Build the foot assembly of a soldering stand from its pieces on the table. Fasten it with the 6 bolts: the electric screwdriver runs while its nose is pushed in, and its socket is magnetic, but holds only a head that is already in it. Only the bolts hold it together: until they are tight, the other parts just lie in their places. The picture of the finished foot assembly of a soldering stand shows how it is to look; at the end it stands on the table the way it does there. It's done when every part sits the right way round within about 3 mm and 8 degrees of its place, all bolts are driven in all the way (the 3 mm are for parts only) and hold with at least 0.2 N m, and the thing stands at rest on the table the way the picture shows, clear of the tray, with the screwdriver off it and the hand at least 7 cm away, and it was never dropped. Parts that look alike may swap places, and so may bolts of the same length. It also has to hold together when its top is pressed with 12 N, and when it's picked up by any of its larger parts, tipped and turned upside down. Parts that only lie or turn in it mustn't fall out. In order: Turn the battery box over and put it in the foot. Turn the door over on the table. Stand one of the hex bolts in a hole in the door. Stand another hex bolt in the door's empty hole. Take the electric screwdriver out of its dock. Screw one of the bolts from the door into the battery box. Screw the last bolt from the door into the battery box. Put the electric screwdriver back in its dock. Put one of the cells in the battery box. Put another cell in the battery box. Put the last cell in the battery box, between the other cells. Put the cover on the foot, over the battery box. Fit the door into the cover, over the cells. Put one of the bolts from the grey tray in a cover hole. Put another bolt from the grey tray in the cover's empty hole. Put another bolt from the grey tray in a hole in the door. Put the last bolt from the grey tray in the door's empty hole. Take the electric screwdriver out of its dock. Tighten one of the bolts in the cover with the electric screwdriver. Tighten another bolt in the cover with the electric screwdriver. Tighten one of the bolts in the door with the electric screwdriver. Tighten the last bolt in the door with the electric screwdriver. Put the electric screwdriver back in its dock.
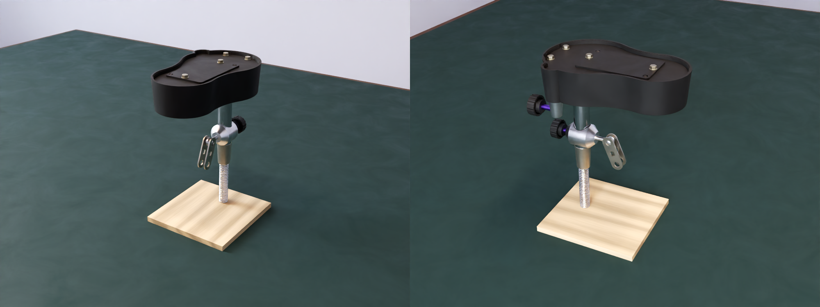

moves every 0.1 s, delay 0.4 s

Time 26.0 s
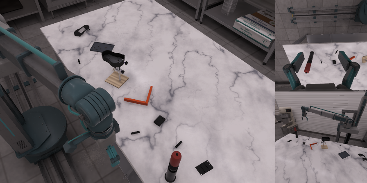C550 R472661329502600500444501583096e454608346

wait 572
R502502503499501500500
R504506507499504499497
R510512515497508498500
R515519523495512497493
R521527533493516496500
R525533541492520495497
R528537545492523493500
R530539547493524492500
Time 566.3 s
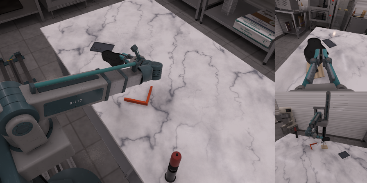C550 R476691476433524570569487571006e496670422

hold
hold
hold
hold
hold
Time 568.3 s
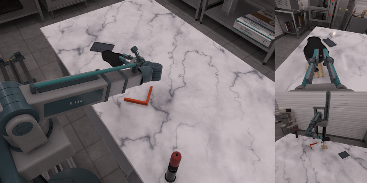C550 R476692476433525570569487571013e496671422

hold
hold
hold
hold
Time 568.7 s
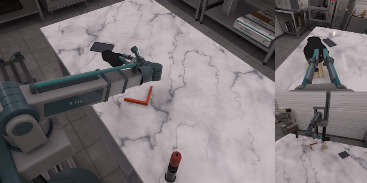C550 R476692476433525570569487571013e496671422

hold
hold
hold
hold
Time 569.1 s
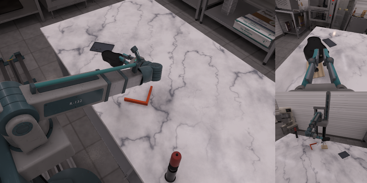C550 R476692476433525570569487571013e496671422

hold
hold
hold
hold
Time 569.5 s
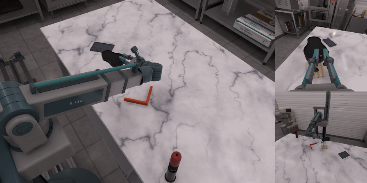C550 R476692476433525570569487571013e496671422

hold
hold
hold
hold
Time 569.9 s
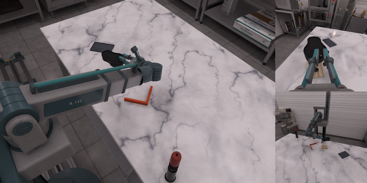C550 R476692476433525570569487571013e496671422

hold
hold
hold
hold
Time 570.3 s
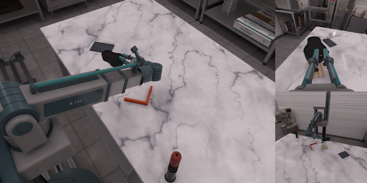C550 R476692476433525570569487571013e496671422

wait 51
R500499500
R500498500
R500496500
R500492500
R499489500
R499486502
R497486508498499499500
R495486517496498498500
R493488529493497497503
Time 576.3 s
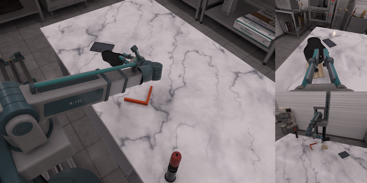C550 R476690476433525570569487571013e496669422

R490490542490496496503
R486495552487495494503
R482502559484494493494
R476512560482495491500
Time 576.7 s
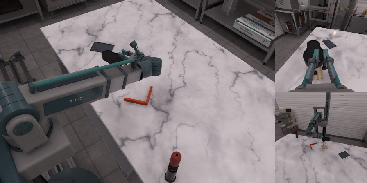C550 R475686480432528568568488573013e495664426

R471523558480496489500
R467530556479497487500
R464535554479498486500
R463538553479499485500
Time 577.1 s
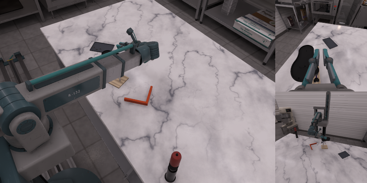C550 R470686496431542558563496578010e493658445

R463539552480500484500
R463539552481502483500
R462539552482503482500
R462539552483504482500
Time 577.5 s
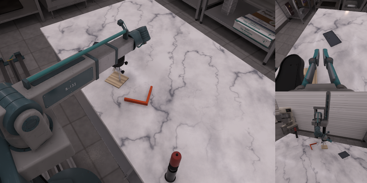C550 R459696513436563544560505580010e483656467

R462539550484505481500
R463538550486506480500
R464538550487506480500
R466538548489507480500
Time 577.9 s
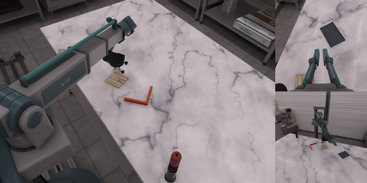C550 R448709529450581531563510577010e467658489

R468539545491507482500
R473536536493506484500
R479531527495505488500
R486525517497503492500
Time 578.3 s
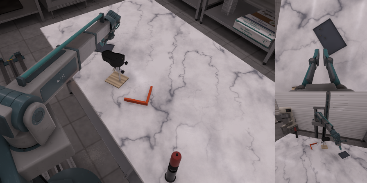C550 R438721544469593520569508572010e449663509

R492519509
R497513504
hold
R499503500
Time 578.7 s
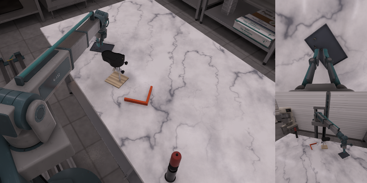C550 R430731554484598515574502567010e435669521

hold
hold
R500500500
hold
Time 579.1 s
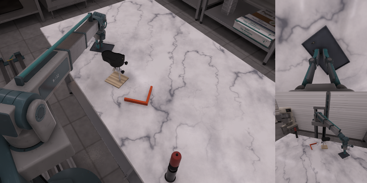C550 R430734555486598514575501567010e434672522

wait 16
R500500500499500499500
R500501501496501496500
R499501501493501494500
R499502501493501494500
R499502501494501495500
